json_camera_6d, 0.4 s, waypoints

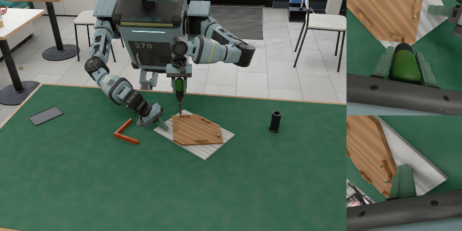R -35 58 1582, 67 62 41, -74 53 42, 0. L 30 -115 1563, 3 87 50, -100 -1 8, 36. Base. Camera 1752, -4 -81 -59
{"right": {"position": [-0.035, 0.058, 1.582], "rotation": [-0.043, 0.587, -0.809, -0.739, 0.526, 0.421], "gripper": 0.000}, "left": {"position": [0.030, -0.115, 1.563], "rotation": [-0.072, 0.499, -0.864, -0.997, -0.009, 0.078], "gripper": 0.036}, "base": [0.000, 0.000, 0.000]}

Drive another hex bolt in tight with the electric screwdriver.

{"right": {"position": [-0.035, 0.062, 1.586], "rotation": [-0.042, 0.592, -0.805, -0.745, 0.519, 0.420], "gripper": 0.000}, "left": {"position": [0.031, -0.111, 1.567], "rotation": [-0.072, 0.498, -0.864, -0.997, -0.007, 0.079], "gripper": 0.023}, "base": [0.000, 0.000, 0.000]}
